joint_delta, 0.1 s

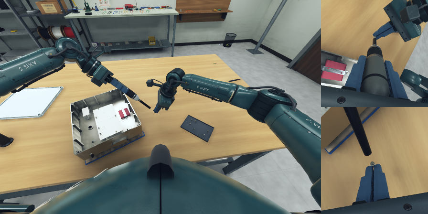R joints 71 19 -81 82 -97 70 -31, 492 20 74, 0 38 -92, 100 0 0, 2. L joints 79 54 -76 95 -65 70 -13, 489 156 212, 1 -64 -77, -76 -50 41, 29. Torso joints 358. Base. Head 0 48. Camera 108 0 524, 67 0 -74, 0 -100 0

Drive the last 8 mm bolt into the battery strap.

R500501500501500500499498 L493495498501497490500486 B500500500
